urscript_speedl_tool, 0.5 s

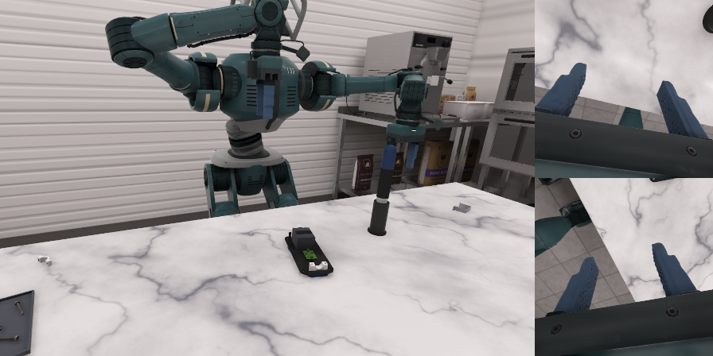R -5 72 733, 0 100 0, 24 0 -97, 60. L 398 224 862, -1 100 0, -89 -1 -46, 78. Base. Camera 373, 1 31 95, 100 -4 0

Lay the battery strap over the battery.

speedl(in_tool([0.000, 0.000, 0.000, 0.00, 0.00, 0.00]), a=5) # right
rq_move(117) # right
speedl(in_tool([0.041, -0.210, 0.042, 0.01, 0.01, -0.18]), a=5) # left
rq_move(74) # left
set_base([0.000, 0.000, 0.000])
